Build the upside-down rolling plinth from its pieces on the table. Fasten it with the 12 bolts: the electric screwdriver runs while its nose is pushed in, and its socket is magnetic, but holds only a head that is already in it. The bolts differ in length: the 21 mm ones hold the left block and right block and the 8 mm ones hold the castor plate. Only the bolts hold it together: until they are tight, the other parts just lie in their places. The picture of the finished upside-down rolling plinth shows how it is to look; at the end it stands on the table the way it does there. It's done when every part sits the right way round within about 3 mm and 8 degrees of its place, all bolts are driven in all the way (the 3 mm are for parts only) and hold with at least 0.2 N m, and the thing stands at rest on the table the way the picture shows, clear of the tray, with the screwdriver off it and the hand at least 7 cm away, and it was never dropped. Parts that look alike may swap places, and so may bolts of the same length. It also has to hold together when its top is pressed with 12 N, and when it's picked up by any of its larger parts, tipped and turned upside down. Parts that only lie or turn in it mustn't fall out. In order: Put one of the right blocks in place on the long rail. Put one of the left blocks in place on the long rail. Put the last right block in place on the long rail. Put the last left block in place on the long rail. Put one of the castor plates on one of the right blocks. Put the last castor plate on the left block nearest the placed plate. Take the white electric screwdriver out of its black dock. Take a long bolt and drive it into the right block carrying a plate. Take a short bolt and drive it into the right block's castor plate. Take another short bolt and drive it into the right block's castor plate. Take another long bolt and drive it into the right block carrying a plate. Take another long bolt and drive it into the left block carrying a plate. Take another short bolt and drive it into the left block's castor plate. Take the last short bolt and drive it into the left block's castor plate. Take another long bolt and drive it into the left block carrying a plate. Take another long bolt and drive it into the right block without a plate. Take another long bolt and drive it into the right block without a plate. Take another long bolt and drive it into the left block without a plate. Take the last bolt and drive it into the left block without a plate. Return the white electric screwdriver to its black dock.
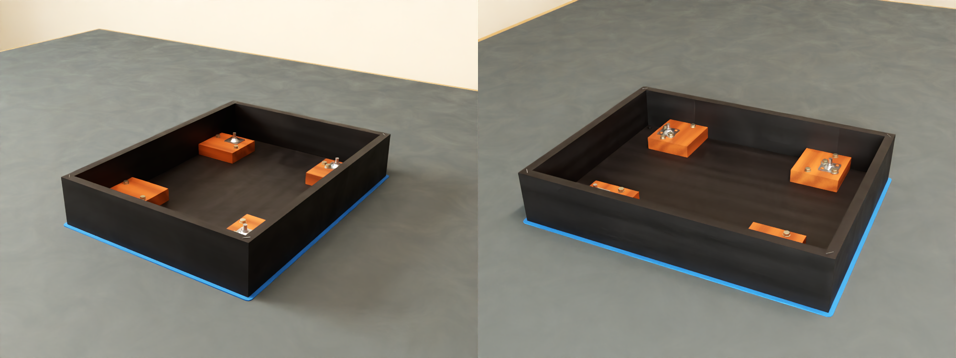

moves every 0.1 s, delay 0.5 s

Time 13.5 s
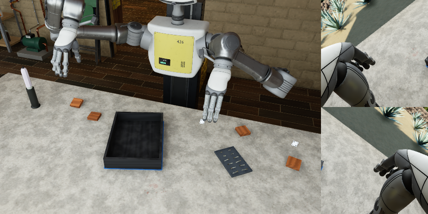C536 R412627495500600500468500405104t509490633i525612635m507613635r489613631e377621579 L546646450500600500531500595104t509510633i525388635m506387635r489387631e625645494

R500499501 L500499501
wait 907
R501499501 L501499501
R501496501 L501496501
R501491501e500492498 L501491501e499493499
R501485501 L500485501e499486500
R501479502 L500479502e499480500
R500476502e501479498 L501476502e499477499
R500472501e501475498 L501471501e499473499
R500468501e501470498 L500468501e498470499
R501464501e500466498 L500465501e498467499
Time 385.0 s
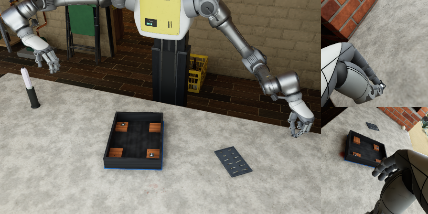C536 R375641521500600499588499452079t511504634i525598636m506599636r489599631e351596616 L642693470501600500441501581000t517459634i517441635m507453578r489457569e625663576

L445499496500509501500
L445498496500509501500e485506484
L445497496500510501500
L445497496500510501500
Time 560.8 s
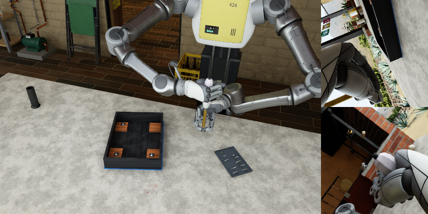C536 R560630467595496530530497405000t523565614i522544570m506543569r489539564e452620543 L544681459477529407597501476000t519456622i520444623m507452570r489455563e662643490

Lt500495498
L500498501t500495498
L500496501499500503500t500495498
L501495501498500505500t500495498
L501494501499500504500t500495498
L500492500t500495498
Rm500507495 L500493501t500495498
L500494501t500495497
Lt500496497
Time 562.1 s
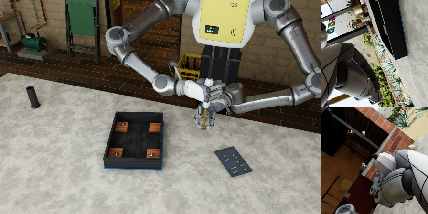C536 R560630467595496530530497405000t523565614i522544570m506543570r489539564e452620543 L544678459476527407597506476000t519455623i520444624m507452570r489455563e664644491

L500506501t500495498
L500508501t500495498
L500507501t500495498e497503501
Rm500507494 L500504501t500495498
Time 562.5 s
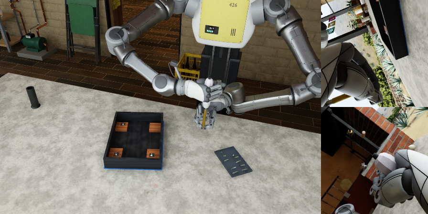C536 R560630467595496530530497405000t523565614i522544570m506543570r489539564e452620543 L544678459476527407597506476000t519456622i520444624m507452570r489455563e664644491

Lt500495498
Lt500495498
Rm499507494 Lt500495498
Lt500495498
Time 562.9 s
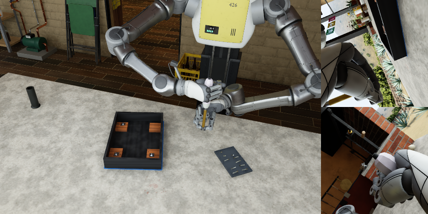C536 R560630467595496530530497405000t523565614i522544570m506543569r489539564e452620543 L544680459476527407597506476000t519456622i520444624m507452570r489455563e663645492

Lt500495498
Lt500495498
Lt500495498
Lt500495497
Lt500495497
Lt500495498
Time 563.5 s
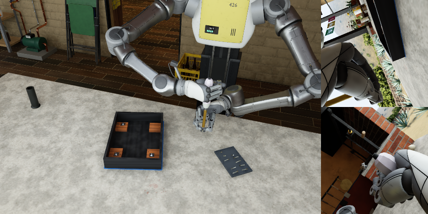C536 R560630467595496530530497405000t523565614i522544570m506543569r489539564e452620543 L544681459476527407597506476000t519456622i520444624m507452570r489455563e663645491

Lt500495498
Lt500495498
Lt500495498
Rm500507495 Lt500495498
Lt500495498
Lt500495498
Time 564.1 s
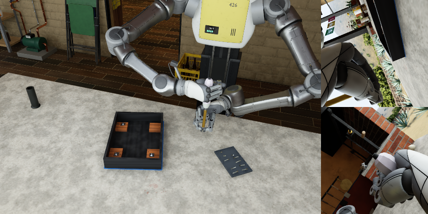C536 R560630467595496530530497405000t523565614i522544570m506543569r489539564e452620543 L544681459476527407597506476000t519456622i520444624m507452570r489455563e663645491

Lt500495498
Rm501507494 Lt500495498
Lt500495498
Lt500495497
Lt500495497
Lt500495498
Rm500507494 Lt500495498
Lt499495498
Rm499507494 Lt500495498
Lt500495498
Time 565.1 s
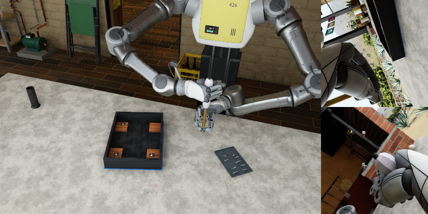C536 R560630467595496530530497405000t523565614i522544570m506543569r489539564e452620543 L544681459476527407597506476000t519456622i520444624m507452570r489455563e663645491

Lt500495498
Lt500495498
Lt500495498
Lt500495498
Lt500495497
Lt500495497
Lt500495498
Lt499495498
Lt499495498
Lt499495498
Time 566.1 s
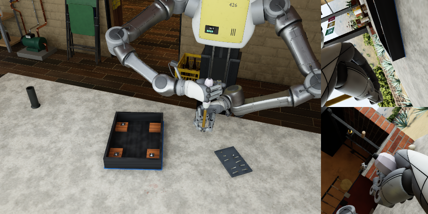C536 R560630467595496530530497405000t523565614i522544570m506543569r489539564e452620543 L544681459476527407597506476000t519456622i520444624m507452570r489455563e663645491

Lt499495498
Lt499495498
Rm501507495 Lt499495498
Lt499495498
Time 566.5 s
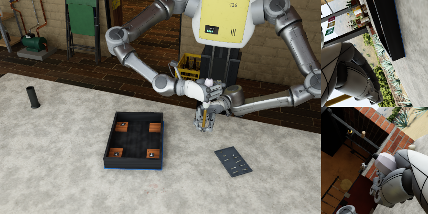C536 R560630467595496530530497405000t523565614i522544570m506543569r489539564e452620543 L544681459476527407597506476000t519456622i520444624m507452570r489455563e663645491

Lt499495498
Lt499495497
Lt499495497
Lt499495498
Rm499507494 Lt499495498
Lt499495498
Lt499495498
Lt499495498
Lt499495498
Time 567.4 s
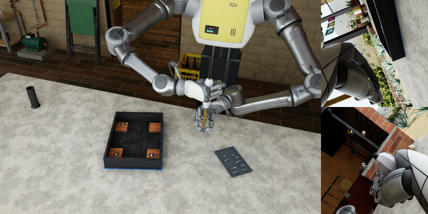C536 R560630467595496530530497405000t523565614i522544570m506543570r489539565e452620543 L544681459476527407597506476000t519456622i520444623m507452570r489455563e663645491

Lt499495498
Lt499495498
Lt499495497
L500498501498500502500t499495497
L501495502497501503500t499495498
L501493502497501503500t499495498
L501492501498501502500t499495498
L501493500t499495498
Rm501507494 L500493500t499495498
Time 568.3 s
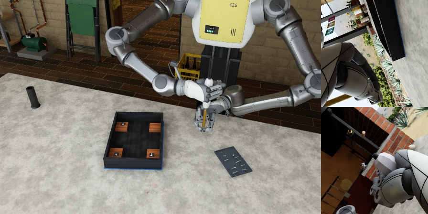C536 R560630467595496530530497405000t523565614i522544570m506543570r489539564e452620543 L544681459476527407597506476000t519456622i520444624m507452570r489455563e663645491

L500495501t499495498
Lt499495498
Rm500507494 Lt499495498
Lt499495498
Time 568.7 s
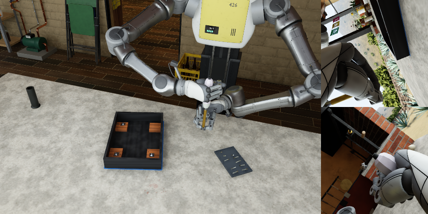C536 R560630467595496530530497405000t523565614i522544570m506543570r489539564e452620543 L544678459473523406596509475000t519456622i520444624m507452570r489455563e665646492

L500501501t499495497
L500504501t499495497
L500507501t499495498
L500508501t499495498e497502501
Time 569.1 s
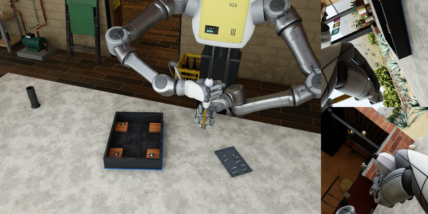C536 R560630467595496531530497405000t523565614i522544570m506543569r489539564e452620543 L544677459473523406596509475000t519456623i520444624m507452570r489455563e665645492

L500506501t500497499i501503498
Rm499507494 Lt500497499i501504498
L500498501t500497499
L500497501t500497499
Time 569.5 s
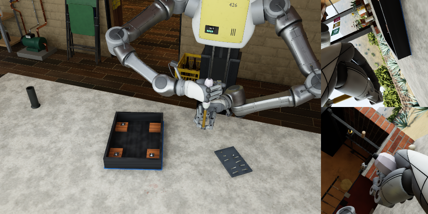C536 R560630467595495531530497405000t523565614i522544570m506543569r489539564e452620543 L544679459473523406596509475000t519455622i520445623m507452570r489455563e664646493

Lt500497499
Lt500497499
Lt500497499
Lt500497499
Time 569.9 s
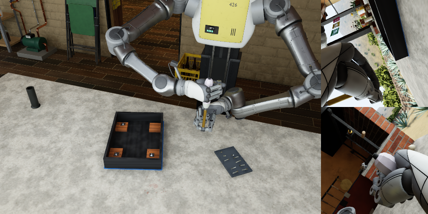C536 R560630467595496530530497405000t523565614i522544570m506543569r489539564e452620543 L544681459473523406596509475000t519454622i520445623m507452570r489455563e664647493

Lt500497499
Rm500507494 Lt500497499
Lt500497499
Lt500497499
Lt500497499
Lt500497499
Rm501507495 Lt500497499
Lt500497499
Lt500497499
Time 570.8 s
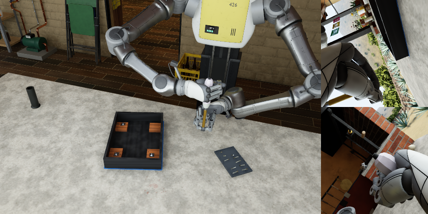C536 R560630467595496530530497405000t523565614i522544570m506543570r489539564e452620543 L544680459473523406596509475000t519454622i520445623m507452570r489455563e664647493

Rr499507492 Lt500497499
Lt500497499
Lt500497499
Rm499507494r499507493 Lt500497499
Lt500497499
Lt500497499
Lt500497499
Lt500497499
Lt500497499
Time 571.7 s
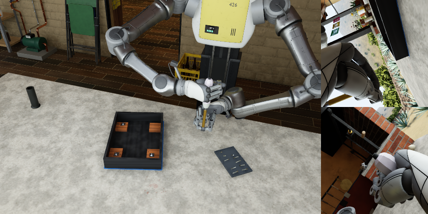C536 R560630467595496530530497405000t523565614i522544570m506543570r489539564e452620543 L544680459473523406596509475000t519454622i520445623m507452570r489455563e664647493

Lt500497499
Lt500497499
Lt500497499
Lt500497499
Lt500497499
Lt500497499
Rm501507494 Lt500497499
Lt500497499
Lt500497499
Rr500508494 Lt500497499
Lt500497499
Lt500497499
Lt500497499
Rm499507495 Lt500497499
Lt500497499
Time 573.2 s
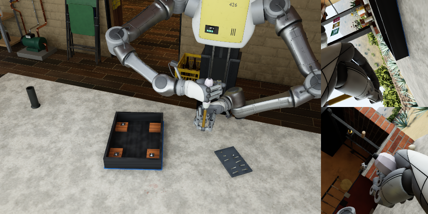C536 R560630467595496530530497405000t523565614i522544570m506543569r489539564e452620543 L544680459473523406596509475000t519454622i520445623m507452570r489455563e664647493

Rr499507493 Lt500497499
Lt500497499
Lt500497499
Rm500507494 Lt500497499
Lt500497499
Lt500497499
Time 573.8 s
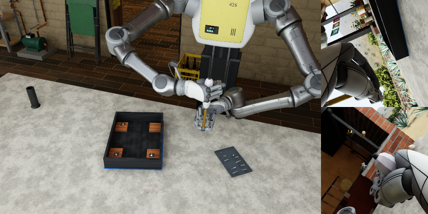C536 R560630467595496530530497405000t523565614i522544570m506543570r489540565e452620543 L544680459473523406596509475000t519454622i520445623m507452570r489455563e664647493

Lt500497499
Lt500497499
Lt500497499
Lt500497499
Lt500497499
Lt500497499
Lt500497499
Rr499507492 Lt500497499
Lt500497499
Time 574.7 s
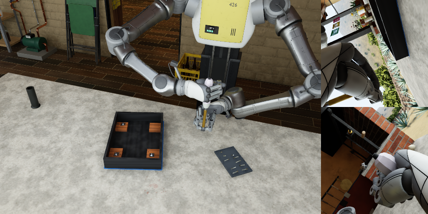C536 R560630467595496530530497405000t523565614i522544570m506543570r489540565e452620543 L544680459473523406596509475000t519454622i520445623m507452570r489455563e664647493

Lt500497499
Lt500497499
Rm501507494 Lt500497499
Lt500497499
Lt500497499
Rm500507494 Lt500497499
Lt500497499
Rr500507493 Lt500497499
Lt500497499
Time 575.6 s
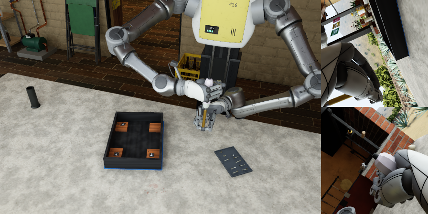C536 R560630467595496530530497405000t523565614i522544570m506543569r489539564e452620543 L544680459473523406596509475000t519454622i520445623m507452570r489455563e664647493

Lt500497499
Lt500497499
Lt500497499
Rm499507494 Lt500497499
Lt500497499
Lt500497499
Lt500497499
Lt500497499
Lt500497499
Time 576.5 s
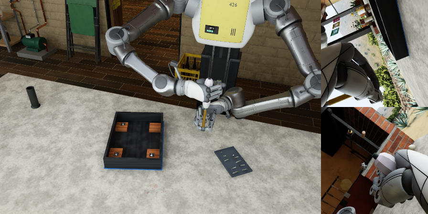C536 R560630467595496530530497405000t523565614i522544570m506543569r490539564e452620543 L544680459473523406596509475000t519454622i520445623m507452570r489455563e664647493

Lt500497499
Lt500497499
Rm500507495r499508494 Lt500497499
Lt500497499
Ri501506492 Lt500497499
Lt500497499
Lt500497499
Rr499507493 Lt500497499
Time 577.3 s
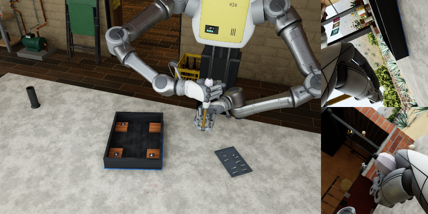C536 R560630467595496530530497405000t523565614i522544570m506543569r490539564e452620543 L544680459473523406596509475000t519454622i520445623m507452570r489455563e664647493

Lt500497499
Rm501507494 Lt500497499
Lt500497499
Lt500497499
Rm500507494 Lt500497499
Lt500497499
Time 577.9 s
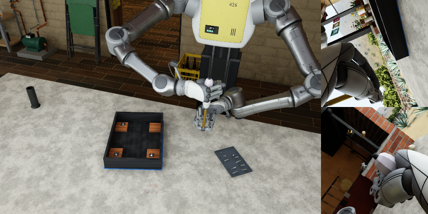C536 R560630467595496530530497405000t523565614i522544570m506543570r489540565e452620543 L544680459473523406596509475000t519454622i520445623m507452570r489455563e664647493

Lt500497499
Ri500506493 Lt500497499
Lt500497499
Lt500497499
Rr500507492 Lt500497499
Rm499507494 L501499502t500496499i500505498m500500501
L503498509t501488495i502512493r500500501
L506497517501499500500t502482491i504517488r500499500
L512499515508495498500t502480490i504520487m500499499r500499499
R500498502 L518503507518490496500t503478488i505521485e504494497
R493500503500502501500m500507494r499507493 L521507499525486496500t502483491i504517488m500500501r500501500
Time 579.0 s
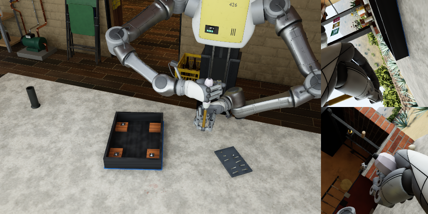C536 R560630467595496530530497405000t523565614i522544570m506543569r489540565e452620543 L544680459473523406596509475000t519454622i520445623m507452570r489455563e664647493

R484502505500504501500 L521509493527484496500t501491496i502508495m500502504r500502505
R471504510499507500500 L521509490527484498500t499503500i499497500m500501509r500501506e503484491
R460506514499510500500 L521508489528484499500t499502501i499497501r500501506
R454508516499511500500i501506493 L522507488529484501500t499505501i498495501m500499506r500501505
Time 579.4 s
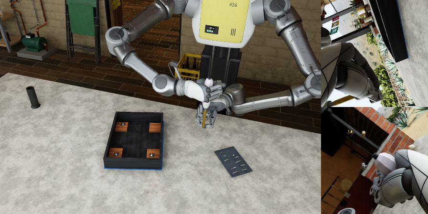C536 R560630467595496530530497405000t523565614i522544570m505543569r490539564e452620543 L548681464478531407598509480000t519453622i520446623m507452570r489454562e667646494

R452508517500512500500 L523508488528484503500t499502500i499498500
R452508517500512500500 L524509487527485504500t499505500i499496500
R453509517499512500500 L525510487527485506500t500501500i500499500
R454509517499511500500 L526510486527484508500t499504500i499496500
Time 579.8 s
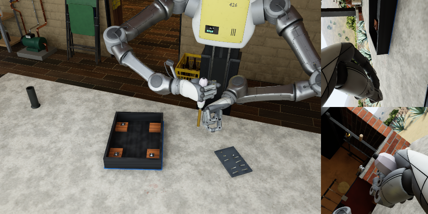C536 R551632469597496523523497403000t523565614i522544570m506543569r489539564e445623554 L558687461499566425600508506000t519455622i521444623m507453576r489455567e669640491

R454510518500511500500m501507495 L526511487526484509500t500501500i500499500
R453510518500512500500 L524516487524486509500t499503500i499497500
R453510518499512500500 L521523489520488509500i500498500e510494504
R453509518499512500500 L513525494513492507500
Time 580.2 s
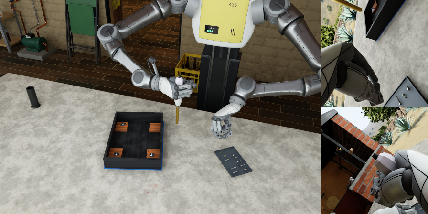C536 R532635474600496507507497400000t523565614i522544570m506543569r489539564e438626570 L567692457509588454596505527000t518458622i519441624m507453580r489457571e674635490

R453509518500512500500 L506522498
R453509517500512500500 L502514501
R453509516499512499500e503507534 L500505501
R453509516499512499500r500508494 L500501501
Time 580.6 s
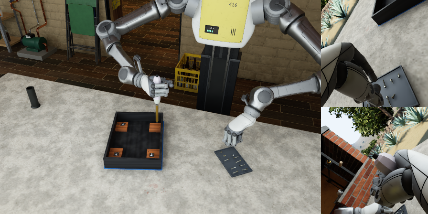C536 R509640481599496487487497401000t523565614i522544570m506543569r489539564e433629595 L578700453501600496586501551000t518461622i519437624m507452580r489457571e682629492

R454509516500512500500m499507494
R466513512500510500500
R481521507499506500500
R493523502
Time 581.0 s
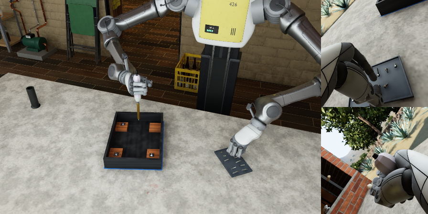C536 R489645488595497470470496405000t523565614i522544570m506543569r489539564e433629612 L581707452497600504583500556002t518462622i519436624m507452580r489457571e682632493

R499521500500501500500r499507493
R501513500
hold
hold
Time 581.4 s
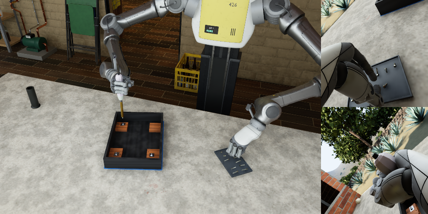C536 R472650493589496455455496411000t523565614i522544570m506543569r490540565e435632621 L580708452497600503583501555002t518462622i519436624m507452580r489457571e682632493

hold
hold
R501499501
hold
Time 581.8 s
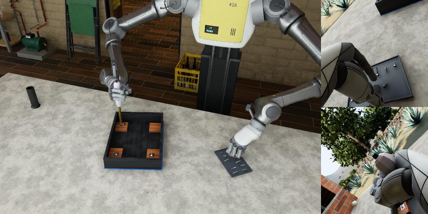C536 R470658493589495454454496411000t523565614i522544570m506543569r489540565e437635620 L580708452497600503583500555002t518462622i519436624m507452580r489457571e682632493

hold
Rm501507494
hold
hold
hold
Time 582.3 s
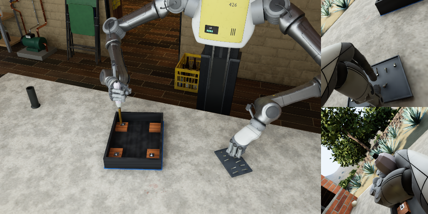C536 R470658493589495454454496411000t523565614i522544570m506543569r489540565e437635620 L580708452497600503583500555002t518462622i519436624m507452580r489457571e682632493

Rm500507494
hold
hold
hold
Rm499507494
Rr499507492
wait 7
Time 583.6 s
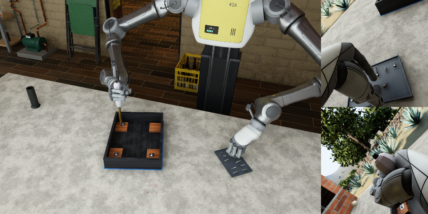C536 R470658493589495454454496411000t523565614i522544570m506543569r489539564e437635620 L580708452497600503583500555002t518462622i519436624m507452580r489457571e682632493

Rr500507493
Rm500507495
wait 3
Rm501507494
hold
R502499501
R502501502
R501502502r499508494
R501502502
R501501501m499507495
R501501501
R501501501
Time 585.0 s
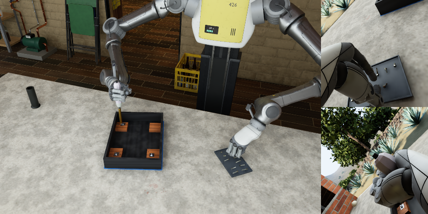C536 R471659493589495454454496411000t523565614i522544570m506543569r490539564e437635620 L580708452497600503583500555002t518462622i519436624m507452580r489457571e682632493

Rm500507494
Rr499507493
hold
hold
